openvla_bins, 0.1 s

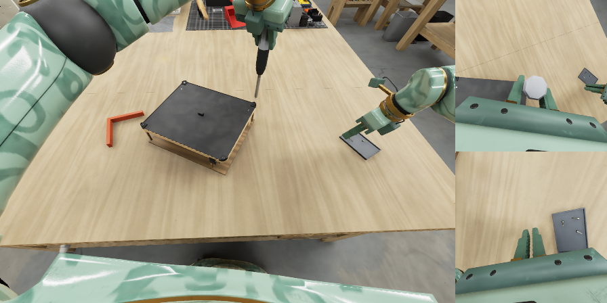R 383 -55 554, -24 39 89, 85 -36 38, 7. L 97 -284 453, 27 12 95, 84 45 -30, 28. Base. Camera 1275, 0 -55 -84

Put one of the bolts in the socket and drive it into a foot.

141 128 134 119 142 130 20 128 128 128 128 128 128 0 128 128 128
